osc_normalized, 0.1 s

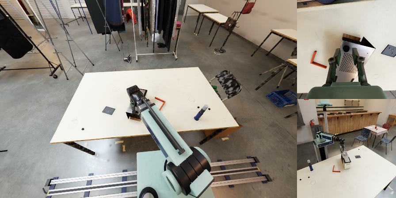R 486 224 951, 0 0 -100, 4 100 0, 34. Base. Camera 30 163 1658, 62 -5 -78, -9 -100 0

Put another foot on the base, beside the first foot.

[-0.006, 0.001, 0.019, 0.000, 0.000, 0.000, 0.20, 0.000, 0.000, 0.000]
